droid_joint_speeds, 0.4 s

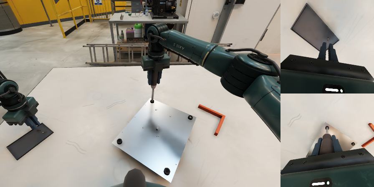R joints 89 9 -82 49 -96 96 29, 601 -82 183, 0 0 -100, 18 -98 0, 30. L joints 66 66 -76 81 -98 80 103, 475 450 50, 1 0 -100, 100 -3 1, 9. Torso joints 351. Base. Camera 113 -3 528, 76 -3 -65, -3 -100 0

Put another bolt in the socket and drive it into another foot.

[0.00, 0.00, 0.00, 0.00, 0.00, 0.00, 0.00, 0.99, -0.09, -0.05, -0.02, -0.08, -0.01, -0.11, -0.01, 0.91, 0.000, 0.000, 0.000, 0.000]
